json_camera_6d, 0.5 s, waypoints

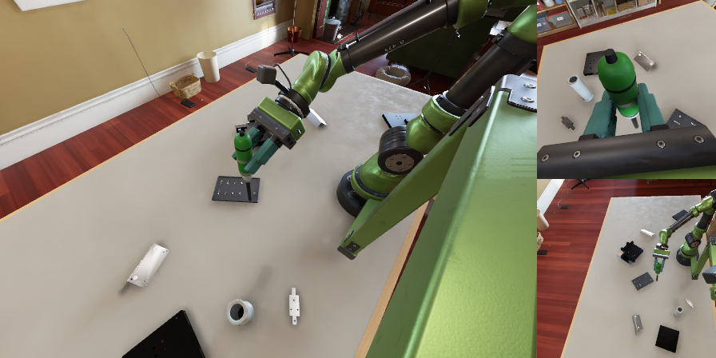R -45 -35 379, -65 76 9, -66 -61 44, 31. Camera 537, 0 -59 -81
{"arm": {"position": [-0.045, -0.035, 0.379], "rotation": [-0.384, -0.225, -0.896, -0.659, -0.613, 0.436], "gripper": 0.031}}

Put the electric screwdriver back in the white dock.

{"arm": {"position": [-0.056, 0.108, 0.236], "rotation": [-0.139, -0.115, -0.984, -0.957, -0.241, 0.164], "gripper": 0.000}}
